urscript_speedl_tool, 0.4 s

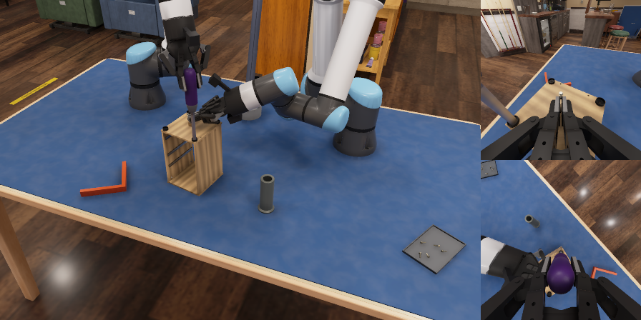R -125 471 978, 16 94 -31, -89 0 -45, 31. L -123 620 1051, -91 41 3, 3 0 100, 2. Camera 845, 0 59 81, 100 0 0

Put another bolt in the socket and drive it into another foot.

speedl(in_tool([0.003, 0.000, -0.008, 0.00, 0.00, 0.00]), a=5) # right
rq_move(190) # right
speedl(in_tool([0.002, 0.000, -0.001, 0.00, 0.00, 0.00]), a=5) # left
rq_move(251) # left
